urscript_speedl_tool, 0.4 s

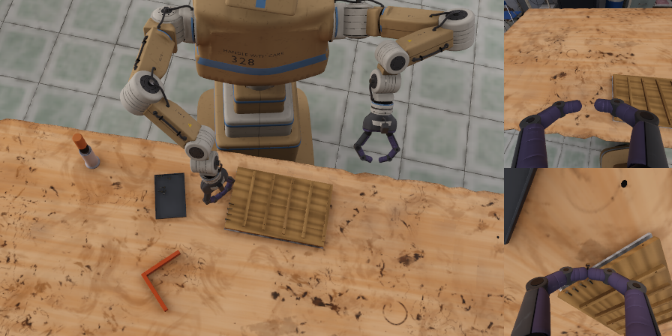R -56 1706 579, 18 98 -9, 75 -8 65, 0, tips 0 -7 130, 0 6 130. L 384 1509 614, -3 67 -74, -100 0 4, 17, tips 0 17 130, 0 -16 130. Base. Camera 1742, 2 93 37, 100 -2 0

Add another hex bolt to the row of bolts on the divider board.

speedl(in_tool([-0.028, 0.028, 0.007, -0.02, -0.05, -0.83]), a=5) # right
rq_move(255) # right
set_thumb([0.000, 0.000, 0.000]) # right
set_index([0.000, 0.000, 0.000]) # right
speedl(in_tool([0.000, 0.000, 0.000, 0.00, 0.00, 0.00]), a=5) # left
rq_move(221) # left
set_thumb([0.000, 0.000, 0.000]) # left
set_index([0.000, 0.000, 0.000]) # left
set_base([0.000, 0.000, 0.000])
